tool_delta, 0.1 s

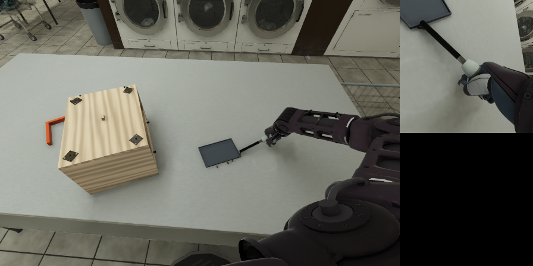R 299 630 437, 36 91 -23, -31 34 89, 0, tips 30 53 86, 17 30 59, 5 29 59, -8 26 55, -18 25 53. Base. Head -26 51. Camera 648, 0 78 62, 100 0 0

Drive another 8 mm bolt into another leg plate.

R499501501500500500500t499502499i501509487m500509491r499510491l500509486 B500500500 E501500
